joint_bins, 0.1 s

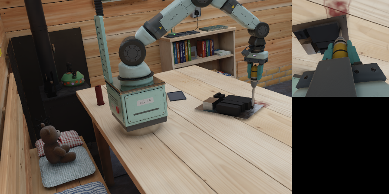R joints 20 51 9 80 -5 52 -37, 551 -156 175, -3 7 -100, 44 -89 -8, 36. Camera -417 -1296 622, 32 89 -33, 92 -37 -11

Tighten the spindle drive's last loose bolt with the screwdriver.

128 128 128 129 128 127 128 0
